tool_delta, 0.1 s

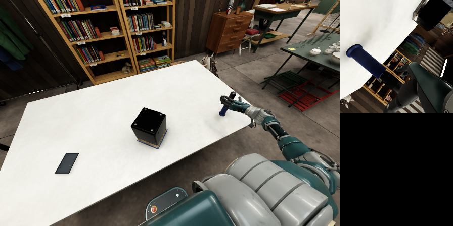R 410 552 548, 2 9 100, -99 15 1, 96, tips 15 -12 123, 21 106 124, 4 106 125, -13 107 122, -27 101 104. Base. Head -25 52. Camera 714, 0 79 61, 100 0 0

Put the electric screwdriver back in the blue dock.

R503500470500500500500t500500500i500500500m500500500r500500500l500503498 B500500500
